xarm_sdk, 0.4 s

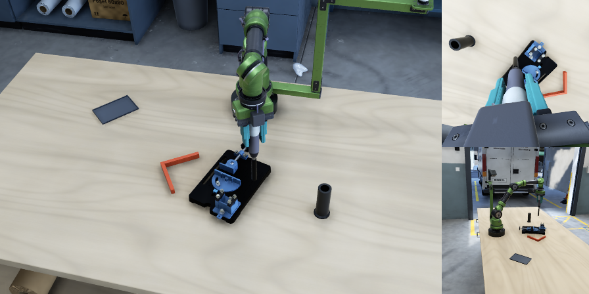R 479 105 305, 3 2 -100, 52 -85 0, 34. Camera 1487 334 1287, -68 -22 -70, -26 97 -5
arm.set_servo_cartesian([479.4, 105.2, 305.3, -179.9, -2.1, 31.5])
arm.set_gripper_position(310)

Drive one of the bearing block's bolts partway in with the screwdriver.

arm.set_servo_cartesian([481.1, 34.8, 291.3, -180.2, -1.9, 24.0])
arm.set_gripper_position(1)
